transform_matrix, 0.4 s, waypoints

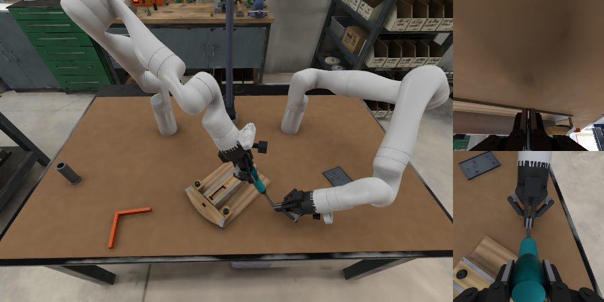R 504 55 222, 16 48 -87, 97 -24 5, 34. L 544 177 54, -21 -66 -72, 95 -30 0, 2. Camera 879 -33 772, -65 1 -76, 2 100 0
right matrix: 0.183 0.970 0.160 0.504 0.847 -0.238 0.475 0.055 0.499 0.049 -0.865 0.222; gripper: 0.034
left matrix: 0.215 0.954 -0.211 0.544 0.684 -0.301 -0.665 0.177 -0.697 -0.001 -0.717 0.054; gripper: 0.002

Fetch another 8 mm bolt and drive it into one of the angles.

right matrix: 0.183 0.971 0.155 0.500 0.862 -0.234 0.450 0.039 0.473 0.051 -0.879 0.241; gripper: 0.000
left matrix: 0.193 0.960 -0.201 0.542 0.709 -0.279 -0.648 0.197 -0.678 -0.017 -0.735 0.070; gripper: 0.017
